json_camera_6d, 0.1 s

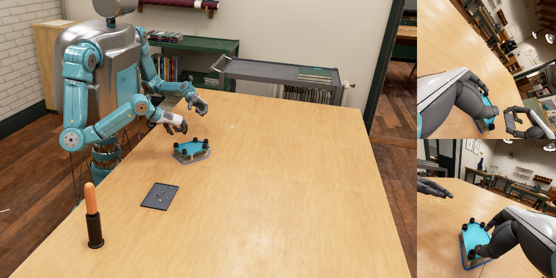R -128 -28 1513, 14 60 78, 99 -2 -16, 24, tips 15 20 124, 15 74 125, 6 44 74. L -58 -127 1638, -26 43 -87, -88 -47 3, 25, tips 15 -19 124, 15 -74 125, 6 -43 74. Base. Camera 783, 4 -89 -45
{"right": {"position": [-0.128, -0.028, 1.513], "rotation": [0.076, -0.797, 0.599, 0.987, -0.025, -0.159], "gripper": 0.024, "thumb": [0.015, 0.020, 0.124], "index": [0.015, 0.074, 0.125], "middle": [0.006, 0.044, 0.074]}, "left": {"position": [-0.058, -0.127, 1.638], "rotation": [0.397, -0.771, -0.498, -0.881, -0.473, 0.029], "gripper": 0.025, "thumb": [0.015, -0.019, 0.124], "index": [0.015, -0.074, 0.125], "middle": [0.006, -0.043, 0.074]}, "base": [0.000, 0.000, 0.000]}

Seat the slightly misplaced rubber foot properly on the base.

{"right": {"position": [-0.125, -0.030, 1.507], "rotation": [0.027, -0.877, 0.479, 0.982, -0.065, -0.176], "gripper": 0.024, "thumb": [0.015, 0.020, 0.124], "index": [0.015, 0.075, 0.125], "middle": [0.007, 0.044, 0.074]}, "left": {"position": [-0.058, -0.130, 1.642], "rotation": [0.253, -0.835, -0.489, -0.933, -0.345, 0.106], "gripper": 0.025, "thumb": [0.015, -0.018, 0.124], "index": [0.015, -0.074, 0.125], "middle": [0.006, -0.043, 0.074]}, "base": [0.000, 0.000, 0.000]}
